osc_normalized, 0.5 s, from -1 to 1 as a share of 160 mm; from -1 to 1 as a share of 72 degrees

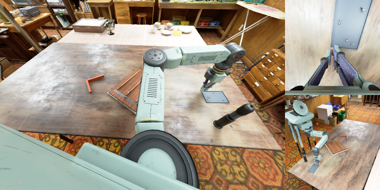R 746 -230 805, 0 0 -100, -91 -41 0, 6. Base. Head 19 53. Camera 226 24 1284, 56 19 -80, 32 -95 0

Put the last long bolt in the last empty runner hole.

[0.024, 0.429, 0.034, 0.000, -0.002, 0.485, 0.93, 0.000, 0.000, 0.000, 0.000, 0.000]
